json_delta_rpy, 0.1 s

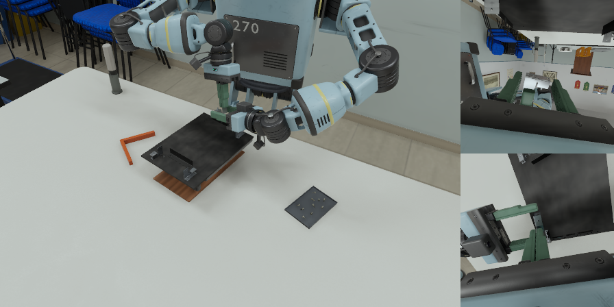R 391 -26 246, 26 18 -95, -41 -87 -28, 0. L 407 -26 223, -40 -88 -25, 88 -44 16, 56. Base. Camera 1220 262 826, -71 -22 -67, -32 95 3

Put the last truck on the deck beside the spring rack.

{"left": {"position": {"x": 0.9, "y": 1.6, "z": 0.0}}}
